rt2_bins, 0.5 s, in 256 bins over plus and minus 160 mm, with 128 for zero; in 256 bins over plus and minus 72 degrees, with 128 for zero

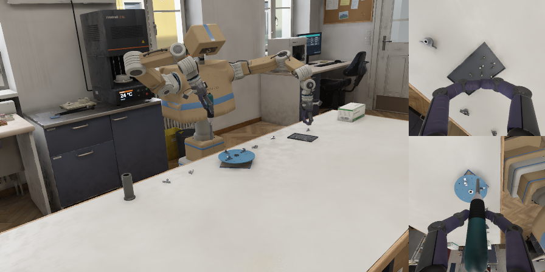R 371 -245 278, 10 39 -91, -96 26 1, 24, tips 0 -20 145, 0 21 146. L 475 380 76, 0 0 -100, 86 -50 0, 0, tips 0 13 126, 0 0 124. Base. Camera 1533 -1213 643, -74 59 -31, 64 77 -7

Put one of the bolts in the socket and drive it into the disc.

0 128 128 128 128 128 128 237 128 128 128 128 128 128 128 128 128 128 128 128 241 128 135 136 128 109 142 128 128 128
